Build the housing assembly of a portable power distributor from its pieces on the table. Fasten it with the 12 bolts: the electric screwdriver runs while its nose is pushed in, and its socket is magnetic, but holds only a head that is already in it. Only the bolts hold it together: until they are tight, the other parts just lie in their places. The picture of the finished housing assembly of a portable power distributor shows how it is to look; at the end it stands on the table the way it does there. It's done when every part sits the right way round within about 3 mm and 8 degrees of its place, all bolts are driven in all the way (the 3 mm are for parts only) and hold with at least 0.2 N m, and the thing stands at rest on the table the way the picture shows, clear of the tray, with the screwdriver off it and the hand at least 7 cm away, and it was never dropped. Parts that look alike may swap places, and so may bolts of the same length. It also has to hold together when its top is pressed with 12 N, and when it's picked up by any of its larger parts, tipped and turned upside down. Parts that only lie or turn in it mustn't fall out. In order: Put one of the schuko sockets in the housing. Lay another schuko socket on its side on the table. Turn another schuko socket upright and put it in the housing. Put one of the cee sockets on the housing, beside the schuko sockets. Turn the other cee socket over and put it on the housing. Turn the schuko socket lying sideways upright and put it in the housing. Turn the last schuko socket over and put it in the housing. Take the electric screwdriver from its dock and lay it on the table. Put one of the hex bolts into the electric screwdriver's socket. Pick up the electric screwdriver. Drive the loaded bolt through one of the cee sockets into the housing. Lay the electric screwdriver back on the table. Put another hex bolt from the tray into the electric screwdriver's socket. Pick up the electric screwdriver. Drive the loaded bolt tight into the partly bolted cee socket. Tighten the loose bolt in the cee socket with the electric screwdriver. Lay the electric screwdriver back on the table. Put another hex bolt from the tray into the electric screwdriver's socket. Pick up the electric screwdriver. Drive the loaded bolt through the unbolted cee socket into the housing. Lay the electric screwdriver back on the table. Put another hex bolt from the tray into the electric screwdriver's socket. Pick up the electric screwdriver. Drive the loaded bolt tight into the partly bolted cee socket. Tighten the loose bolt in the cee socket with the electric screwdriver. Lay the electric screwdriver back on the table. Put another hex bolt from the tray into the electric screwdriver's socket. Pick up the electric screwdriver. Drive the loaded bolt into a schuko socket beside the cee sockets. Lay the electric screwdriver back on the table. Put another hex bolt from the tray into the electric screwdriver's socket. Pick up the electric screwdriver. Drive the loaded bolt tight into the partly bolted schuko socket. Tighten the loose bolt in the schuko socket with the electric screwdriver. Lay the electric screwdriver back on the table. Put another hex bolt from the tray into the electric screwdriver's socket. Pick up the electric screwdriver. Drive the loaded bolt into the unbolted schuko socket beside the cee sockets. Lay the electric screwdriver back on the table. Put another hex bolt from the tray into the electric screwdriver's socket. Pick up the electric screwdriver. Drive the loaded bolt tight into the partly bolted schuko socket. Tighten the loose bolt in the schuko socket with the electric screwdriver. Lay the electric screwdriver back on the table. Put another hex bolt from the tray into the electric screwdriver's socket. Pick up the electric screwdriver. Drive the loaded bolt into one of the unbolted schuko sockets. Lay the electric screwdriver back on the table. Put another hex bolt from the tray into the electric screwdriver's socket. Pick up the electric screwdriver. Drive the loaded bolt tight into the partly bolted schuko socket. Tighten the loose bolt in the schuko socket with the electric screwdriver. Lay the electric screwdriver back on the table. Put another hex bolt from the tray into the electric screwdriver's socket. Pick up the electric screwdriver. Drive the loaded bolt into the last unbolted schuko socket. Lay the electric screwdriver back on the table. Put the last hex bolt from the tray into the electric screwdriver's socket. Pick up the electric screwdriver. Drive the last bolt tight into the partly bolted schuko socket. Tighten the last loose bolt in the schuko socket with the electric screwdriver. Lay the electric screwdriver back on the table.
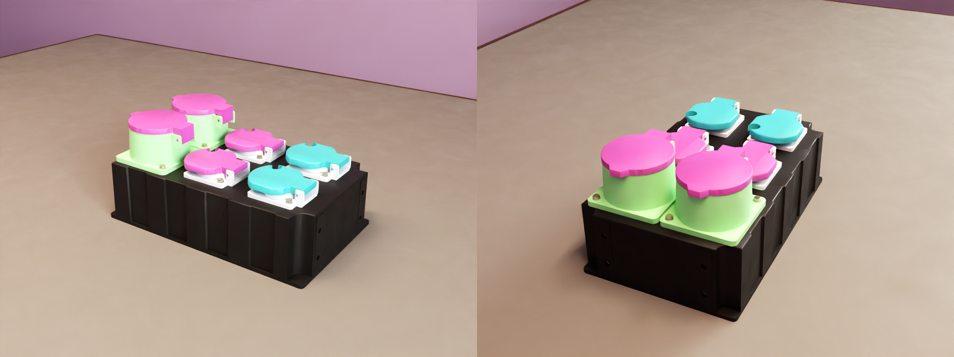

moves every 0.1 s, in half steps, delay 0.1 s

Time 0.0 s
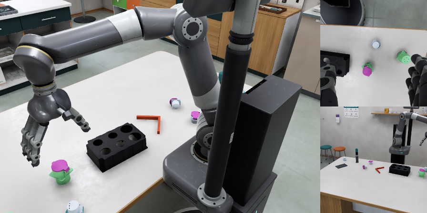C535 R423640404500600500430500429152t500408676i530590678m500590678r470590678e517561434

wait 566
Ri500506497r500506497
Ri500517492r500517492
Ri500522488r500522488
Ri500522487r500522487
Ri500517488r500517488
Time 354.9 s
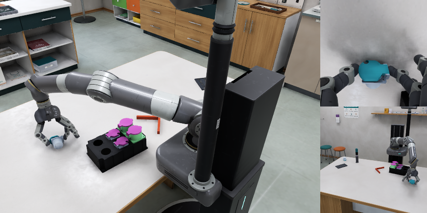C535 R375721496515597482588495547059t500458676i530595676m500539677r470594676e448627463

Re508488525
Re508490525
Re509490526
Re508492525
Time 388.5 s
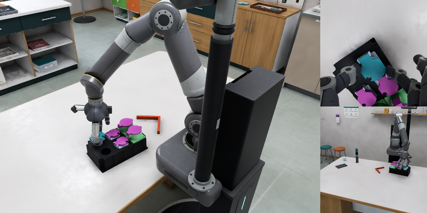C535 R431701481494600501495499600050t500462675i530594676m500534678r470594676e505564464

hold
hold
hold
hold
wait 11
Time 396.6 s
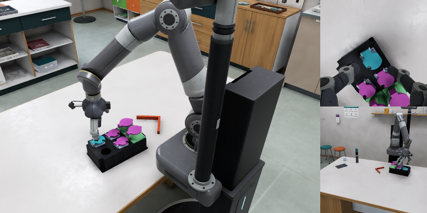C535 R431694481496600505494495600062t500456676i530623658m500541678r470623658e509562461

Rr500501499
Ri500503497
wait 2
Ri500505496
hold
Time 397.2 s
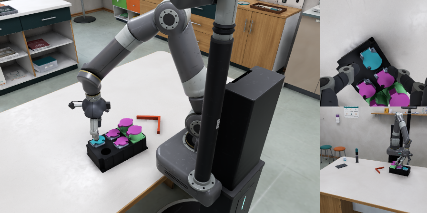C535 R431694481496600505494495600062t500456676i530622660m500541678r470624657e509562461

Ri500502498
hold
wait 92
R500492500
R501478498
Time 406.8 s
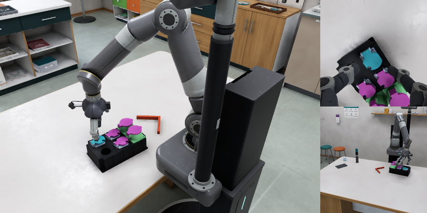C535 R431694481496600505494495600062t500456676i530625657m500541678r470625657e509562461

R503464497
R503458500
R503466500
R500484500
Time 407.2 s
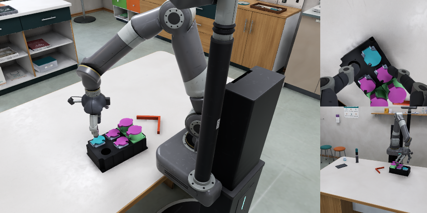C535 R431687480496600505494495600062t500456676i530625657m500541678r470625657e513561459

hold
hold
hold
hold
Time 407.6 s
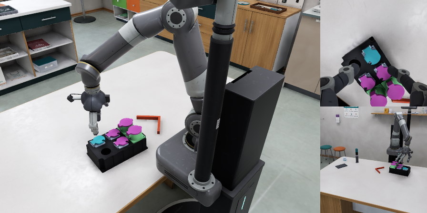C535 R431685480496600505494495600062t500456676i530625657m500541678r470625657e514560459

hold
R502500504500502500500 B495500494
R505500512500504500500 B486500482
R514498527500508500500 B475501468
R521498541500510500500 B464501455
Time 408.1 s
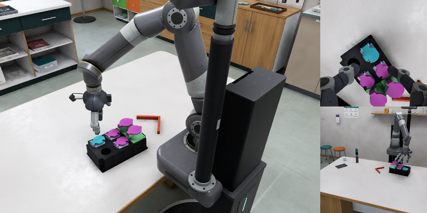C535 R434685483496600505498495600062t500456676i530625657m500541678r470625657e516560458

R524498546500510500500 B455502445
R526498537500510500500 B449503436
R526500535500510500500 B445503431
R521500525500506500500 B443504430
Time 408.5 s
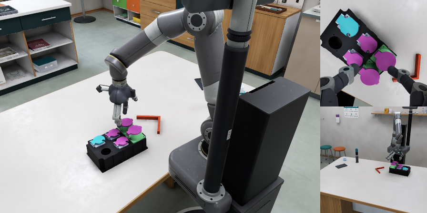C535 R466685497498600505526495597062t500456676i530625657m500541678r470625657e539560448

R511500512502504501500 B444504429
B447503434
R492500494500498500500 B452503442
R480500486500494500500 B460502451
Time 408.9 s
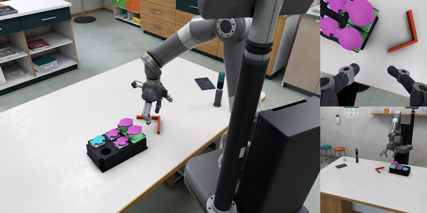C535 R498685497499600506547495588062t500457676i530625657m500541678r470625657e557560432

R473500483501492498500 B470501464
R462500476501490498500 B481501477
R458502472498490499500 B492501488
R465502476498492499500 B496501488
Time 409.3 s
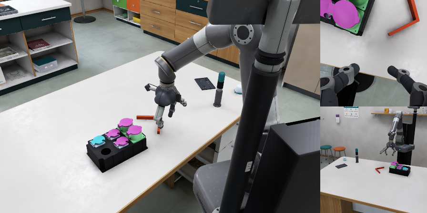C535 R506685489499600507551495586062t500457676i530625657m500541678r470625657e561560425

R485502490 B492501473
R518498510500504500500 B485501455
R542496525500510503500 B481501445
R540500523500510503500 B480502442
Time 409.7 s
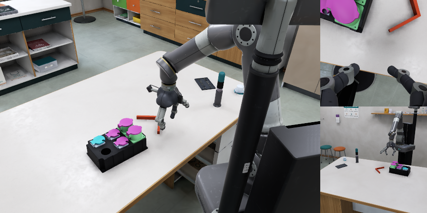C535 R512685490501600506556494583062t500456676i530625657m500541678r470625657e564560423

R524500512500506500500 B481501446
R502500501 B485501459
R474500491500494500500t500499500 B491501475
R454502483500490500500
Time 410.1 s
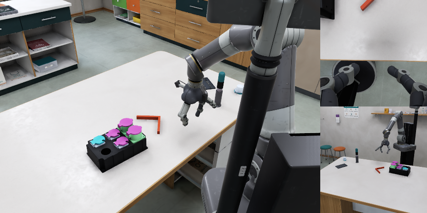C535 R537685494501600506572495569062t500457676i530625657m500542678r470625657e573560417

R450500479500488500500
R460500482500490500500
R479500490500494500500
R493500496
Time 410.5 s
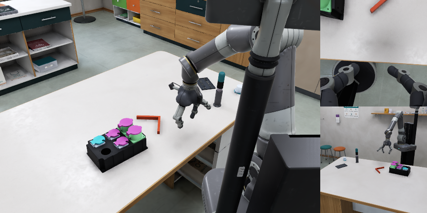C535 R529685490501600506567495574062t500456676i530625657m500542678r470625657e572560416

hold
R498500499
hold
hold
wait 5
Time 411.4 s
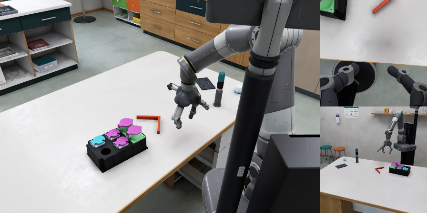C535 R528685489500600506567495574062t500456676i530625657m500542678r470625657e572560416

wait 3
R503498503500498500500t500501500m500499500
R508496509498494499500
R516492521498490496500
R527488536497482495500
R538482548496476492500
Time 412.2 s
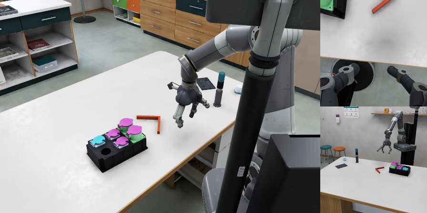C535 R530684492502600505563495577061t500456676i530625657m500541678r470625657e572561417

R548478561496470489500
R554476566496464489500
R556476567496462489500
R557476566496464486500
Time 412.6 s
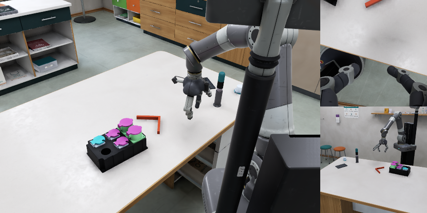C535 R540680504507600503544494590061t500457676i530625657m500541678r470625657e573563424

R557474569499464486500
R556474570502462486500
R556472570502462486500
R555472572502464486500
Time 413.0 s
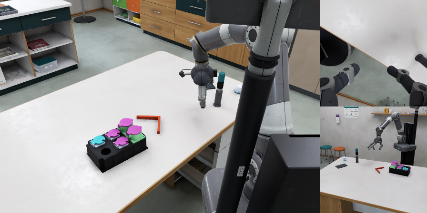C535 R553674519516599505515492599061t500457676i530625657m500541678r470625657e574566431

R556474573502464486500
R557476572504462485500
R560478571506462487500
R562480573506460487500
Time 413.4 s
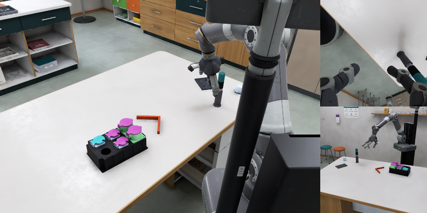C535 R565668535523596512486491599061t500457676i530625657m500541678r470625657e575569437

R562486575507460488500
R562492575509460486500
R565498575510460488500
R566500576512458489500
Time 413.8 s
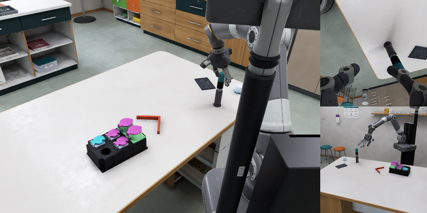C535 R581665554527593526452490587061t500457676i530625657m500541678r470625657e580573444

R566500574512458489500
R565500572513458490500
R565502575515458492500
R567502579515458494500
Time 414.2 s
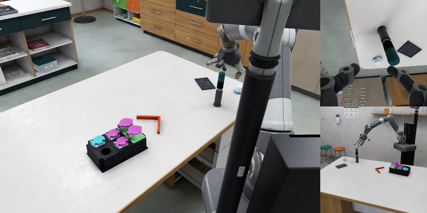C535 R596665571524588541426489567061t500457676i530625657m500541678r470625657e589576449

R569504579515458494500
R568502578517458496500
R566500576517458496500
R568500575517458499500
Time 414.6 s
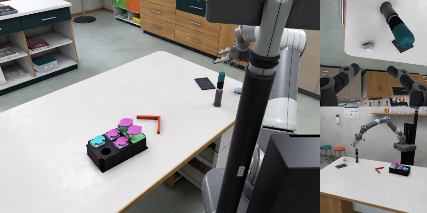C535 R610665589512583555409488539061t500457676i530625657m500541678r470625657e604585456

R566502576517458501500
R563508574517462501500
R552520562514468502500
R538530548512476502500
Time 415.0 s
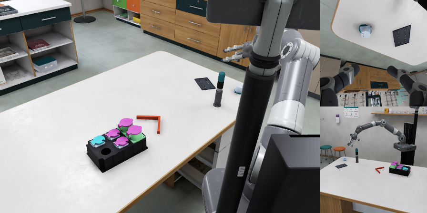C535 R622666603497577564402487512061t500457676i530625657m500541678r470625657e618598462

R525540529510484501500
R514548514507492501500
R505550504
R501554498
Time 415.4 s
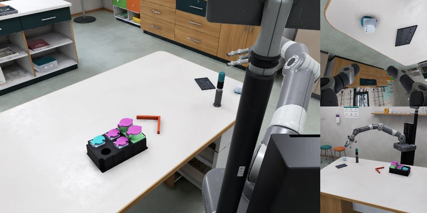C535 R629674610488573567401486498061t500457676i530625657m500541678r470625657e626612467

R500558497500500500500
R500558500
R500556500
R500554500
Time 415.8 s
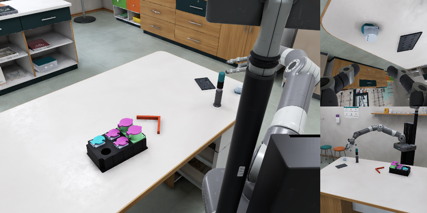C535 R629687610488573567401486498061t500457676i530625657m500541678r470625657e628616468

R500554500
R500556500
R500556500
R500552500
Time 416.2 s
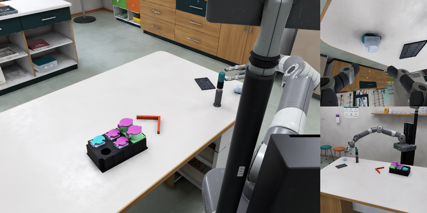C535 R629701611488573567401486498061t500457676i530625657m500541678r470625657e630623470

R498544499
R497536497
R500524497
R500514500
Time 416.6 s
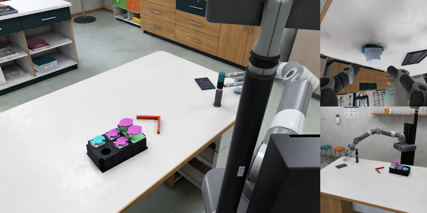C535 R629709610488573567401486498061t500457676i530625657m500541678r470625657e630626471

hold
R500500500
hold
hold
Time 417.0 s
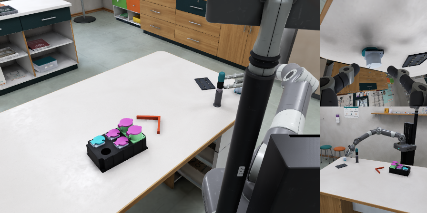C535 R629711610488573567401486498061t500457676i530625657m500541678r470625657e631627471

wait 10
R497504503
R495508509
R495518519500498500500
R495528527
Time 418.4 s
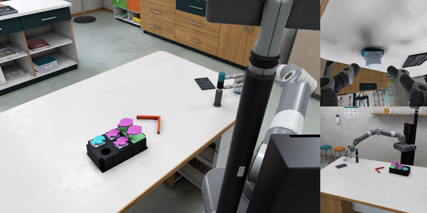C535 R628712612488573567401486497061t500457676i530625657m500541678r470625657e630629472

R497532529
R495528525
R496520517
R498512512
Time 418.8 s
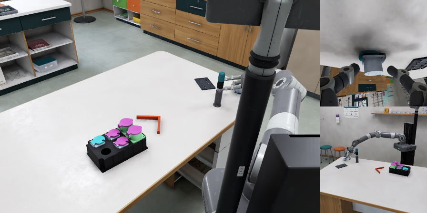C535 R627719617487573567401486497061t500457676i530625657m500541678r470625657e626639476

R500506506
hold
hold
hold
Rt500501500
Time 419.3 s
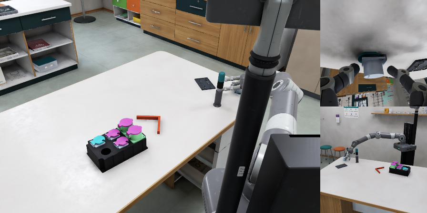C535 R627720618487573567401486497061t500457676i530625657m500541678r470625657e624643478

Rt500509500m500491500
Rt500512500m500488500
Rt500512500m500488500
Rt500505500m500498500
Rt500504499i500498502m500494499r500498502
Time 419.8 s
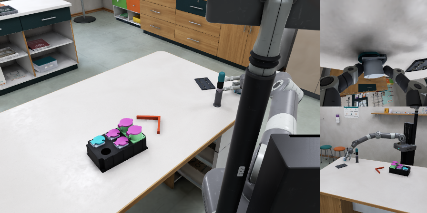C535 R627720618487573567401486497041t500467676i530625657m500531678r470625657e624643478

Rt500508497i500493505m500486496r500494505
Rt500513496i500493506m500479493r500493506
Ri500492506r500492506
Rt500514496i500492506m500480494r500492506
Ri500492506r500492506
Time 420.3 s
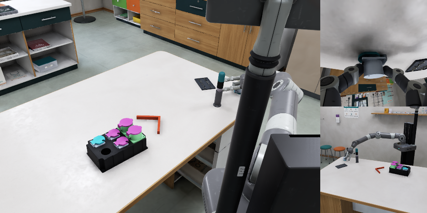C535 R627720618487573567401486497038t500468676i530618663m500529677r470618662e624643478

Ri500492505r500492505
Ri500492505r500492505
Ri500492505r500492505
Ri500492505r500492505
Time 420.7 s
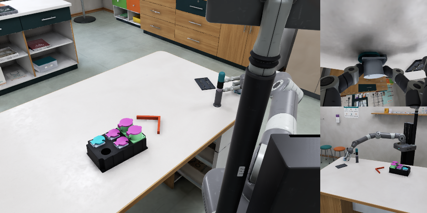C535 R627720618487573567401486497038t500468676i530606670m500529677r470607670e624643478

Ri500492504r500492504
Ri500495502r500493504
Ri500497501r500494503
Ri500497501
